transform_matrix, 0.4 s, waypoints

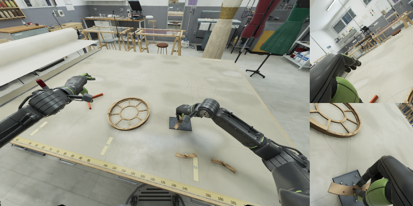R 468 -149 852, -1 2 -100, 85 53 0, 0, tips 15 38 124, 16 57 126, 6 45 66, -10 41 59, -22 40 54. L 528 327 1036, 57 3 -82, -82 -5 -58, 96, tips 15 12 123, 21 -106 124, 4 -106 125, -13 -107 122, -28 -104 102. Base. Head 0 45. Camera 103 1 1364, 71 0 -71, 0 -100 0
right matrix: -0.529 0.849 -0.009 0.468 0.849 0.529 0.019 -0.149 0.021 0.003 -1.000 0.852; gripper: 0.000; thumb: 0.015 0.038 0.124; index: 0.016 0.057 0.126; middle: 0.006 0.045 0.066; ring: -0.010 0.041 0.059; little: -0.022 0.040 0.054
left matrix: 0.055 -0.817 0.574 0.528 -0.998 -0.046 0.030 0.327 0.002 -0.575 -0.818 1.036; gripper: 0.096; thumb: 0.015 0.012 0.123; index: 0.021 -0.106 0.124; middle: 0.004 -0.106 0.125; ring: -0.013 -0.107 0.122; little: -0.028 -0.104 0.102
base: 0.000 0.000 0.000
head: 0.001 0.787

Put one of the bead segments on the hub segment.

right matrix: -0.656 0.755 -0.009 0.533 0.754 0.656 0.028 -0.014 0.027 0.011 -1.000 0.853; thumb: 0.016 0.045 0.123; index: 0.017 0.050 0.124; ring: -0.010 0.041 0.060; little: -0.021 0.040 0.054
left matrix: 0.054 -0.817 0.575 0.528 -0.999 -0.046 0.029 0.327 0.003 -0.575 -0.818 1.036
